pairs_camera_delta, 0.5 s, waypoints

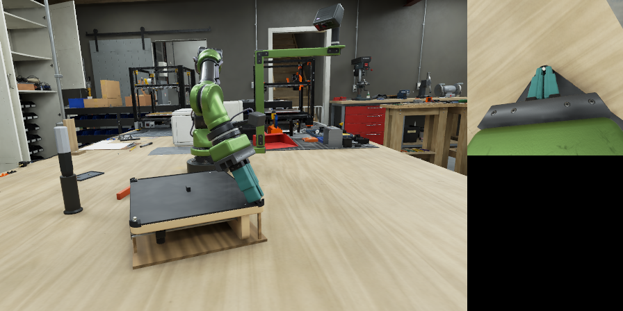R 42 80 595, 44 90 -1, -43 20 -88, 6. Camera 301, -3 -98 -20

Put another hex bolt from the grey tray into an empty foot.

grip=+15
